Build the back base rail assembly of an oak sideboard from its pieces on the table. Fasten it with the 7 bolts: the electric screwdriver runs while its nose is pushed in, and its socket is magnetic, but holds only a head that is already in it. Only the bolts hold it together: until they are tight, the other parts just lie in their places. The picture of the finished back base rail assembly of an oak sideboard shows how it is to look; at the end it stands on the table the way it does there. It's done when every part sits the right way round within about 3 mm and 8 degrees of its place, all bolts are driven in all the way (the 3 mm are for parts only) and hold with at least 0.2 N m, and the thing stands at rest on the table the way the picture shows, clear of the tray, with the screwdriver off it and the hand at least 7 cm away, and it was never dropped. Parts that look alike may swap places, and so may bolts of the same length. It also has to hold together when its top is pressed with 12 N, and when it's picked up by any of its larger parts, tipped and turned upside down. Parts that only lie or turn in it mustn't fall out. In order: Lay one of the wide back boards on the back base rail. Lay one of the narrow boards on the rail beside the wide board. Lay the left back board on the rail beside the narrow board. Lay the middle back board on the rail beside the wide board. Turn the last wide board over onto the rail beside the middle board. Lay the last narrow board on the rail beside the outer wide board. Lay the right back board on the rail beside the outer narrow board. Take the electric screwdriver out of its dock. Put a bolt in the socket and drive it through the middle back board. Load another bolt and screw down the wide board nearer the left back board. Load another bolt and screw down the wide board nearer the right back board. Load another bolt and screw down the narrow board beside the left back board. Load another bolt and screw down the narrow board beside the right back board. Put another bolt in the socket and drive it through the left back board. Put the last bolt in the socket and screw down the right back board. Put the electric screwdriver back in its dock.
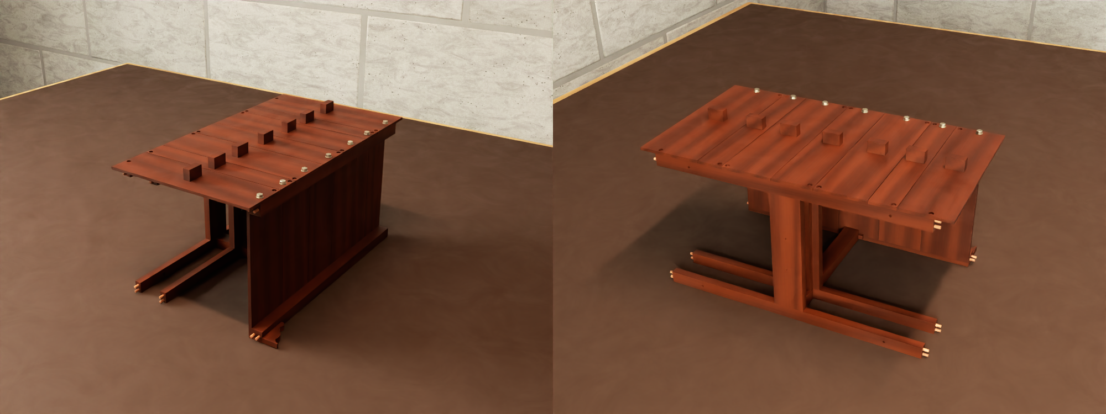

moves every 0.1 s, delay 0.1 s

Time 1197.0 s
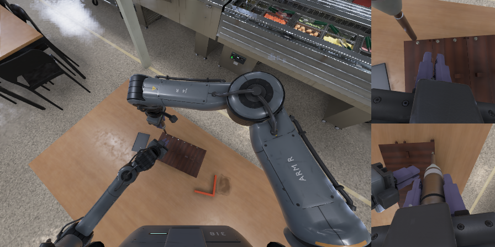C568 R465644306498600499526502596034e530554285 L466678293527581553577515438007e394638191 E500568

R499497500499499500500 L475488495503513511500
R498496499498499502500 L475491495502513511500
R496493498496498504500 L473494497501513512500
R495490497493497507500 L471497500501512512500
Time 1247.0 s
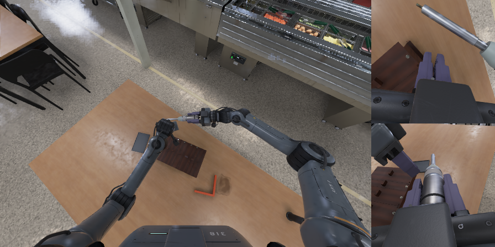C568 R503664322406535503503501600034e605606262 L477683313507595530596485524008e428648218 E500568

R518480483497491491500 L520500483505517501500
R521488480499494489500 L520499483505516501500
R523493480501499488500 L519500481505516501500
R522493482504503488500 L519499481506516500500
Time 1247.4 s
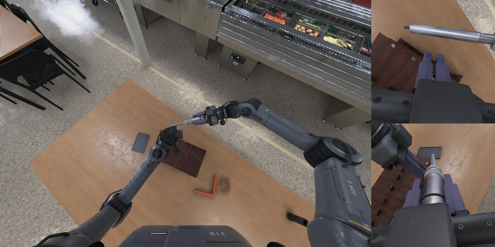C568 R512657314414550495496503600034e613596261 L486683305513593535599486499008e425648213 E500568

R519492485506506488500 L520499481506516500500
R517491487506508488500 L521499481506515500500
R513489488506509488500 L521500480507515500500
R510489487506510489500 L522500479508516500500
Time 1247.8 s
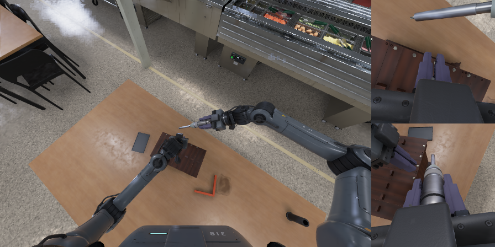C568 R519654309424564508505494600034e621592255 L494682297521590539597487477008e420648210 E500568

R508489488504510489500e511487492 L522500479508516500500e475493512
R508488489502510489500 L522501479508515500500
R508488489501510488500 L521503481508514499500
R507489486499509487500 L519507481507513499500
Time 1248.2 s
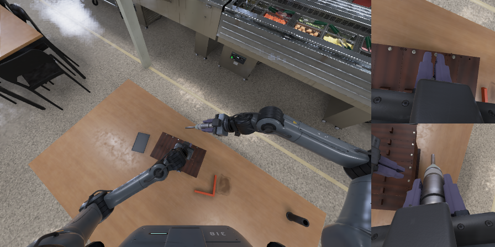C569 R522648303439576523519486597034e626586251 L503683288530584544588492454008e409644216 E500568

R505490484497507486500 L515511483506511500500
R503491484495506486500 L510513489505508500500
R502493483493505486500 L505511494503505499500
R501494482491503486500e472481535 L502509497
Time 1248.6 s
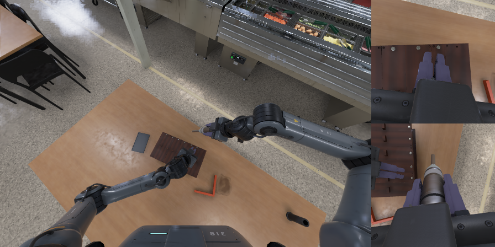C568 R524644296459588524527486595034e622582258 L509687282537580546581496441008e403641222 E500568

R500496481490502485500e468474536 L501505499e501500501
R501498481490501485500e466473533
R500499482490500486500e465473529 L500499501500500500500e501495500
R500502481489500486500e465477525
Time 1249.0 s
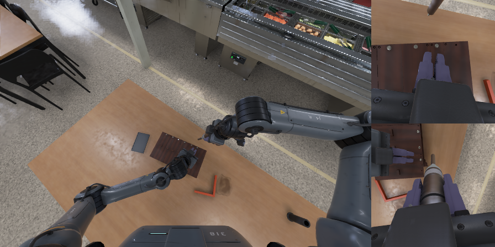C568 R528644292481597513528493596034e613574276 L513691286539580546579496439008e406644229 E500568

R499502486491499489500e470480519
R501507490493499492500
R500505494496500496500e486492508
R500506496498500498500 Le500504500
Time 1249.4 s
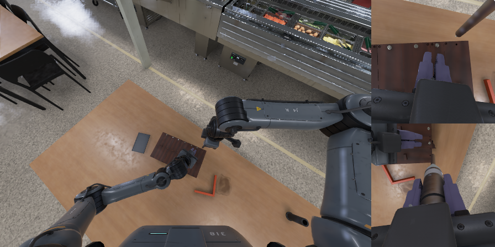C568 R524645282496600500526501597034e597566280 L509690281538580546580496440008e403641222 E500568

R499502500500500499500e495495503
L500500500e500505501
Re498495501
Le500504500
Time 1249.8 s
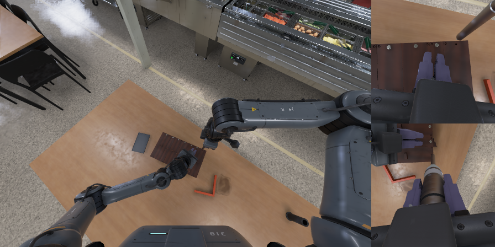C568 R523647282497600500526501597034e594565281 L509691281538580546580496440008e403641222 E500568

Re499497500
Le500505501
Re499497501
Le500505500
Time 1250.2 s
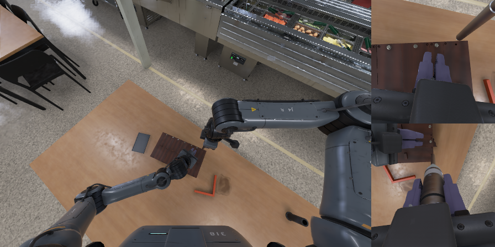C568 R523647281497600499526501597034e594565282 L509691281538580546580496440008e403641223 E500568

Re499497500
Le500505501
Re499497501
Le500505501
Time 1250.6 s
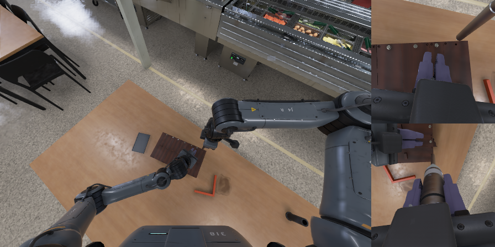C568 R523647282497600500526501597034e594565281 L509691281538580546580496440008e403641222 E500568

Re499496501
Le500505500
Re499497500
Le500505500
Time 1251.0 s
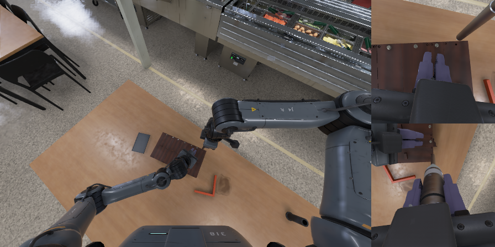C568 R523647282497600500526501597034e594565281 L509691281538580546580496440008e403641222 E500568

Re499497501
Le500505501
Re499497501
Le500505501
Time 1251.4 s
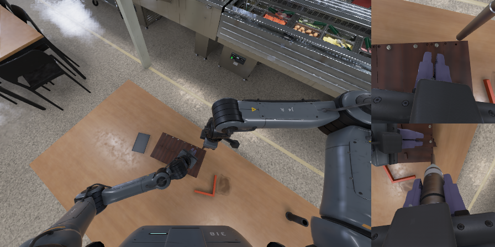C568 R523647281497600499526501597034e594565282 L509691281538580546580496440008e403641222 E500568

Re499497501
Le500504500
Re499496501
Le500505501
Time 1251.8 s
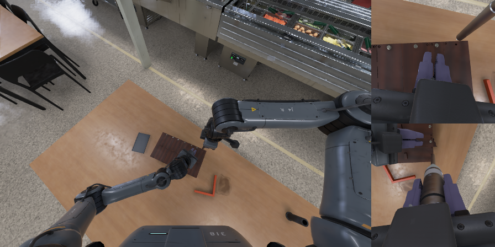C568 R523647282497600500526501597034e594565281 L509691281538580546580496440008e403641222 E500568

Re499497500
Le500505500
Re499497501
Le500505501
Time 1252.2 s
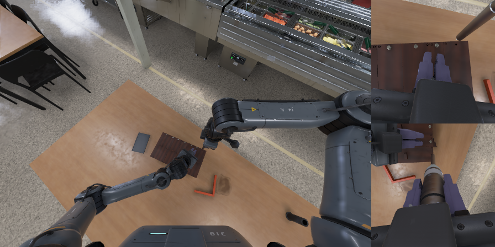C568 R523647281497600499526501597034e594565281 L509691281538580546580496440008e403641222 E500568

Re499497501
hold
hold
hold
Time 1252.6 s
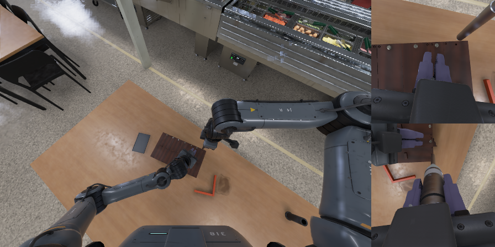C568 R528649282497600500528501596034e599567281 L514693282539580545579496439008e407642225 E500568

hold
hold
hold
hold
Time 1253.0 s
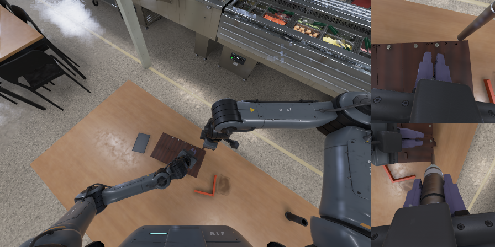C568 R528649282497600500528501596034e599567281 L514693282539580545579496439008e407642225 E500568

hold
hold
hold
hold
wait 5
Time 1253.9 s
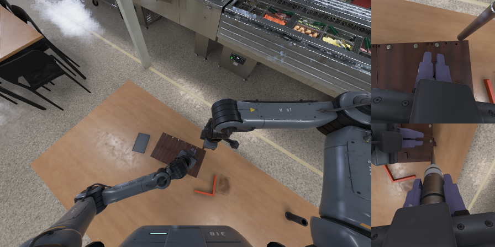C568 R528649282497600500528501596034e599567281 L514693282539580545579496439008e407642225 E500568

hold
hold
hold
hold
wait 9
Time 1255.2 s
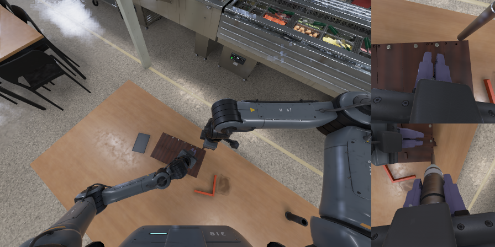C568 R528649282497600500528501596034e599567281 L514693282539580545579496439008e407642225 E500568

hold
hold
hold
hold
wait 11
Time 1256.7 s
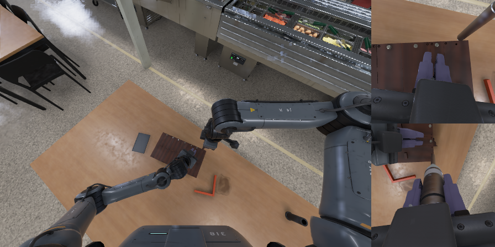C568 R528649282497600500528501596034e599567281 L514693282539580545579496439008e407642225 E500568

hold
hold
hold
hold
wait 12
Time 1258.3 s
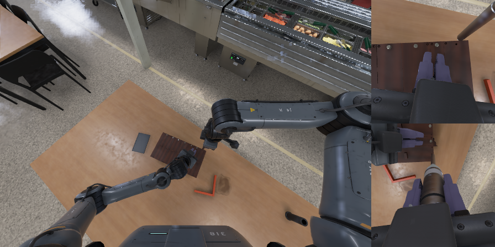C568 R528649282497600500528501596034e599567281 L514693282539580545579496439008e407642225 E500568

hold
hold
hold
hold
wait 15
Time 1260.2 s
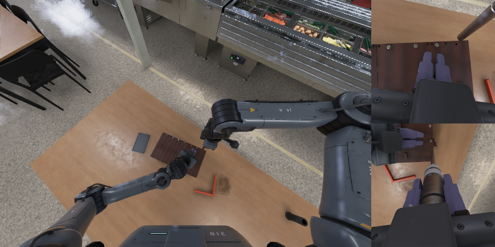C568 R528649282497600500528501596034e599567281 L514693282539580545579496439008e407642225 E500568

hold
hold
hold
hold
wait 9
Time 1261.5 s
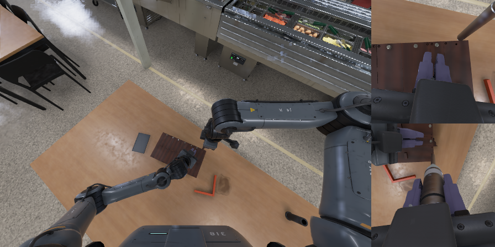C568 R528649282497600500528501596034e599567281 L514693282539580545579496439008e407642225 E500568

hold
hold
hold
hold
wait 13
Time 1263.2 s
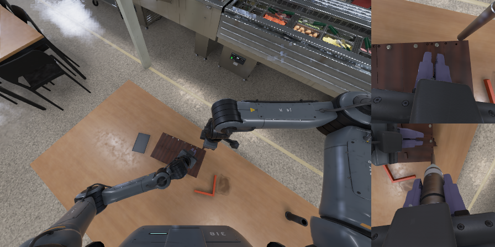C568 R528649282497600500528501596034e599567281 L514693282539580545579496439008e407642225 E500568

hold
hold
hold
hold
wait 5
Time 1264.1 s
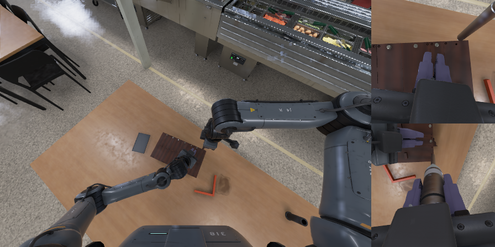C568 R528649282497600500528501596034e599567281 L514693282539580545579496439008e407642225 E500568

hold
hold
hold
hold
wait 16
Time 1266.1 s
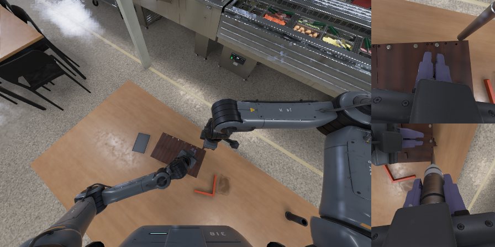C568 R528649282497600500528501596034e599567281 L514693282539580545579496439008e407642225 E500568

hold
hold
hold
hold
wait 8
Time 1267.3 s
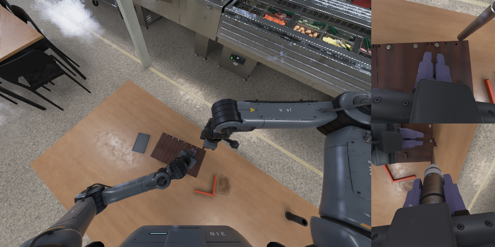C568 R528649282497600500528501596034e599567281 L514693282539580545579496439008e407642225 E500568

hold
hold
hold
hold
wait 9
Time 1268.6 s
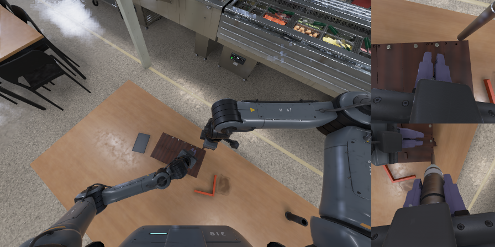C568 R528649282497600500528501596034e599567281 L514693282539580545579496439008e407642225 E500568

hold
hold
hold
hold
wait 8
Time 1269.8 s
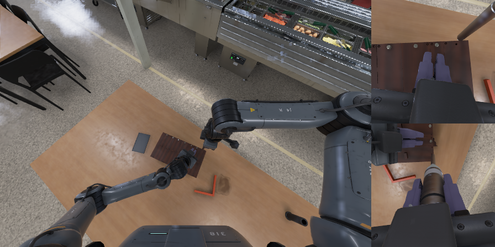C568 R528649282497600500528501596034e599567281 L514693282539580545579496439008e407642225 E500568

hold
hold
hold
hold
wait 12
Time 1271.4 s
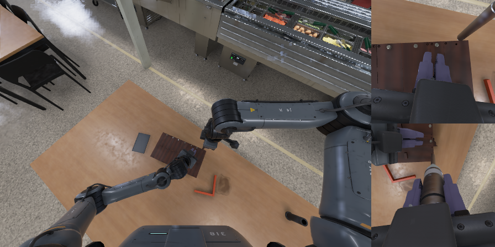C568 R528649282497600500528501596034e599567281 L514693282539580545579496439008e407642225 E500568

hold
hold
hold
hold
hold
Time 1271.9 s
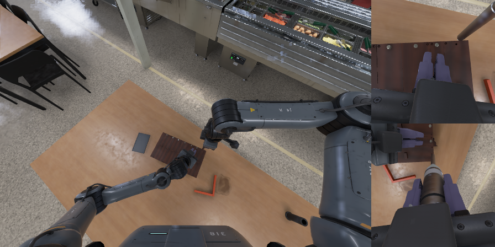C568 R528649282497600500528501596034e599567281 L514693282539580545579496439008e407642225 E500568

hold
hold
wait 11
R500498500 L500499500
R501495500e501493500 L500497501
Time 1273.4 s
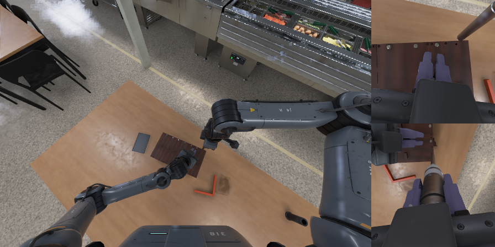C568 R528649282497600500528501596034e599567281 L514693282539580545579496439008e407642225 E500568

R502494501501501502500e507489496 L500495501
R504495503502502505500e517491491 L501494501e500501501
R509496504502502509500e529494484 L501495501
R512497507504502512500e538492476 Le501496500
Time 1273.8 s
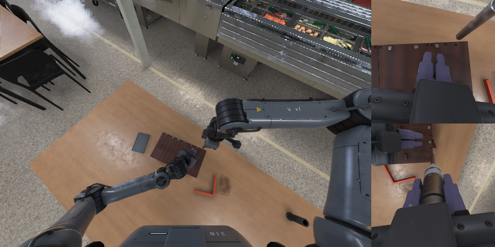C568 R525644282492600501528501596034e602560278 L510688281538580546580496440008e403638223 E500568

R514497506503502512500 L501503500
R514487504500500512500e538498469 L500505498
R511477505498498509500 L500504500e500499500
R509475504496497505500e514489485 L499507502
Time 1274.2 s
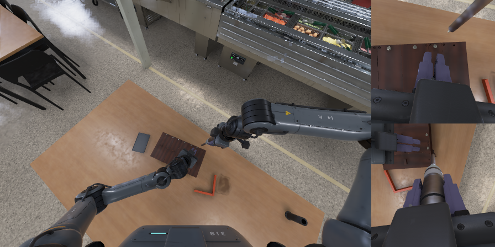C569 R535643285474597504530504595034e621561265 L514691282539580545579496439008e407641225 E500568

R502480498495496500500 L499505499e499505500
R494489497496497495500e484487514
R489505493497498490500 L499502500
R486514494501499487500e458486532
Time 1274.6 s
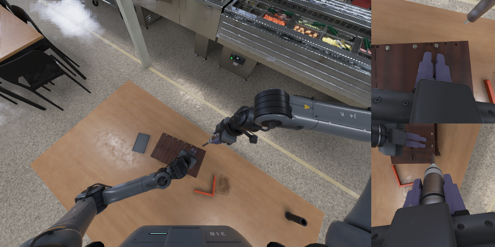C568 R535637284477597497526510596034e616557269 L514693282539580545579496439008e407642225 E500568

R486523493502500486500e452485531 Le499503500
R488522495502501489500e454486525
R492518496501501492500e467493516 Le499503500
R495511499501501496500
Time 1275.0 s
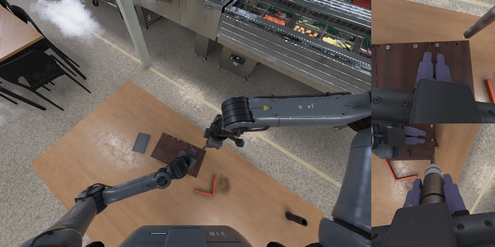C568 R529646282495600498527503596034e597552281 L514693282539580545579496439008e407642225 E500568

R499507499
hold
hold
hold
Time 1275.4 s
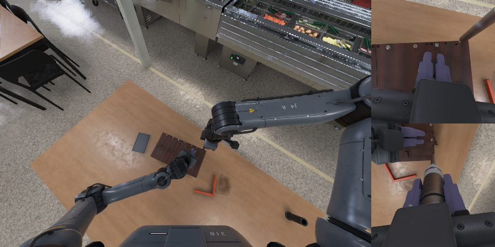C569 R528649282498600499528502596034e596553281 L514693282539580545579496439008e407642225 E500568

hold
hold
hold
hold
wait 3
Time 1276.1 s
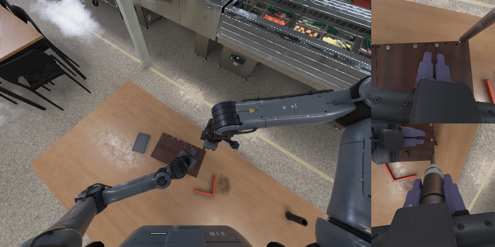C568 R528649282497600499528502596034e596553281 L514693282539580545579496439008e407642225 E500568

hold
hold
hold
hold
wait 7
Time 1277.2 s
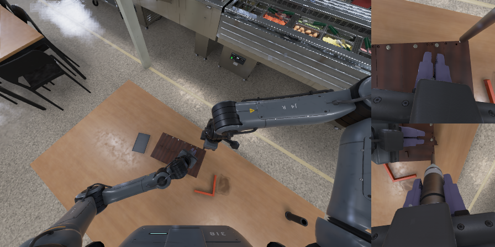C568 R528649282497600499528502596034e596553281 L514693282539580545579496439008e407642225 E500568

hold
hold
hold
hold
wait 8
